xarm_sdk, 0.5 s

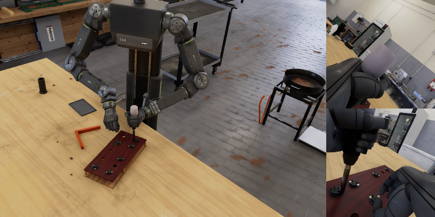R 468 34 849, 16 41 -90, 96 16 24, 2, tips 15 29 91, 15 51 92, 5 37 62, -8 34 55, -18 33 50. L 492 65 953, 50 -86 5, -85 -50 -13, 0, tips 30 -55 86, 17 -31 58, 5 -29 58, -8 -26 55, -18 -25 53. Base. Camera 1541 431 1787, -81 -14 -57, -22 97 8
right.set_servo_cartesian([468.5, 33.8, 848.7, 165.1, -21.7, 105.2])
right.set_gripper_position(25)
right.move_thumb(14.6, 28.6, 90.6)
right.move_index(15.4, 50.7, 92.1)
right.move_middle(5.4, 36.6, 61.8)
right.move_ring(-7.9, 34.0, 55.2)
right.move_little(-17.5, 32.6, 50.2)
left.set_servo_cartesian([492.5, 64.5, 953.1, -68.7, -81.9, -170.9])
left.set_gripper_position(0)
left.move_thumb(30.0, -54.8, 85.7)
left.move_index(16.8, -30.7, 58.5)
left.move_middle(4.6, -29.3, 58.5)
left.move_ring(-7.6, -25.5, 55.3)
left.move_little(-17.9, -24.8, 53.1)
base.move(0.0, 0.0, 0.0)

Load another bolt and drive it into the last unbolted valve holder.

right.set_servo_cartesian([468.7, 34.0, 848.7, 165.1, -21.7, 105.2])
right.set_gripper_position(22)
right.move_thumb(14.6, 29.2, 90.6)
right.move_index(15.4, 50.6, 92.1)
right.move_middle(5.7, 36.6, 61.9)
right.move_ring(-7.9, 34.1, 55.2)
right.move_little(-17.4, 32.6, 50.3)
left.set_servo_cartesian([491.8, 65.0, 951.1, -65.6, -81.9, -174.0])
left.move_thumb(27.9, -58.4, 82.9)
left.move_index(16.9, -39.7, 46.5)
left.move_middle(4.2, -37.3, 48.4)
left.move_ring(-9.2, -34.6, 43.3)
left.move_little(-18.6, -32.9, 38.2)
base.move(0.1, -0.1, 0.0)
